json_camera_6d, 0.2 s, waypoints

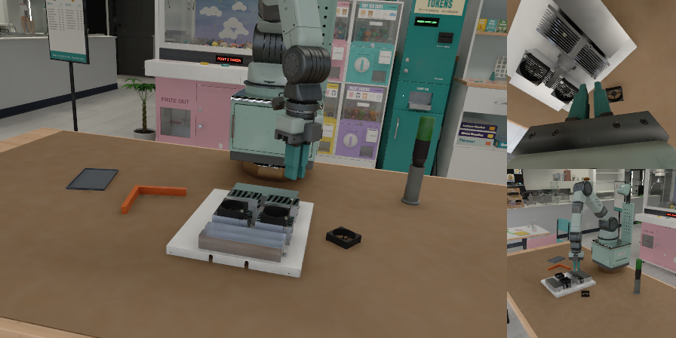R 89 6 879, -7 94 33, 76 -16 63, 14. Camera 428, 7 -94 -33
{"arm": {"position": [0.089, 0.006, 0.879], "rotation": [-0.649, -0.291, 0.703, 0.758, -0.163, 0.632], "gripper": 0.014}}

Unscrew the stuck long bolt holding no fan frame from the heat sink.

{"arm": {"position": [0.089, 0.007, 0.879], "rotation": [-0.601, -0.302, 0.740, 0.796, -0.148, 0.586], "gripper": 0.014}}
